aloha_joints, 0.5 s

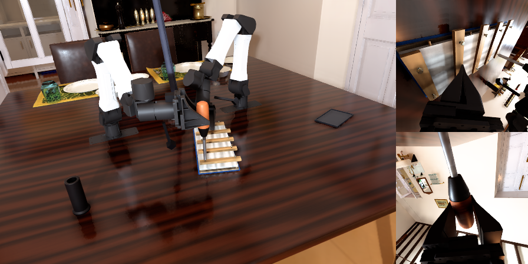R joints 16 12 127 -48 35 0, 455 -39 172, 32 95 -1, -95 32 0, 37. L joints 68 -8 145 7 115 -60, 269 62 39, 58 -33 -74, 64 -37 67, 0. Camera 1188 -324 542, -84 29 -46, 36 93 -7
[1.192, -0.135, 2.538, 0.123, 2.003, -1.042, 0.00, 0.285, 0.209, 2.216, -0.842, 0.608, -0.006, 0.49]

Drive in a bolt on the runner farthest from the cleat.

[1.192, -0.135, 2.538, 0.123, 2.003, -1.042, 0.01, 0.284, 0.209, 2.215, -0.840, 0.608, -0.011, 0.36]
